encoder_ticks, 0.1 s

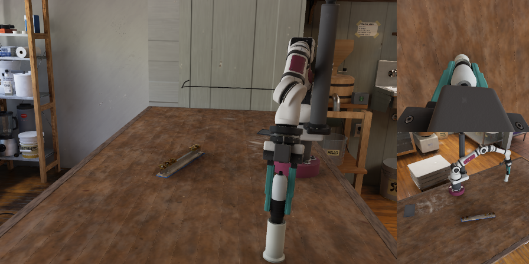R joints -77 55 59 -16 60 -16, 139 579 122, 6 26 -96, 97 -23 0, 30. Camera 251 1308 470, 8 -96 -25, -100 -9 2
1176,2670,2714,1867,2726,1865,30

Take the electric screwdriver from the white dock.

1177,2654,2700,1857,2761,1854,0
